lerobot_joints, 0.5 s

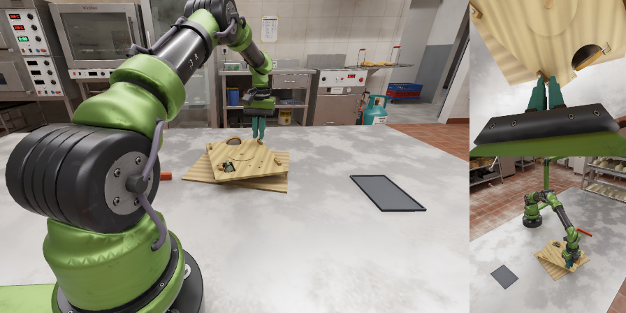R joints 21 57 -4 54 -20 83 -27, 530 -224 64, 0 0 -100, 36 93 0, 11. Camera -174 -122 314, 90 -2 -43, -3 -100 -1
{"j1.pos": 21.0, "j2.pos": 56.6, "j3.pos": -4.2, "j4.pos": 53.7, "j5.pos": -20.1, "j6.pos": 82.6, "j7.pos": -27.2, "grip.pos": 12}

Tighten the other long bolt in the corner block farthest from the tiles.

{"j1.pos": 24.0, "j2.pos": 55.2, "j3.pos": 1.2, "j4.pos": 54.4, "j5.pos": -25.1, "j6.pos": 83.2, "j7.pos": -54.7, "grip.pos": 12}
